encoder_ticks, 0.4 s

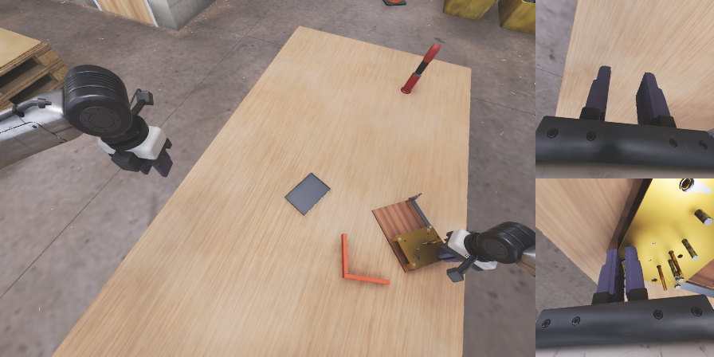R joints 3 87 -36 109 75 -60 63, 335 -523 56, 0 0 -100, 63 78 0, 6. L joints 94 55 -85 118 96 -97 -124, 451 250 319, 0 1 -100, -12 -99 -1, 32. Torso joints 334. Base. Head 2 62. Camera 224 2 704, 47 2 -88, 3 -100 0
2082,3040,1642,3286,2905,1361,2759,6,3120,2677,1082,3392,3139,949,641,32,334,0,0,2048,2071,2754

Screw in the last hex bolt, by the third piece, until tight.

2073,3042,1650,3287,2906,1364,3341,6,3120,2677,1082,3392,3140,949,641,32,334,0,0,2048,2069,2753
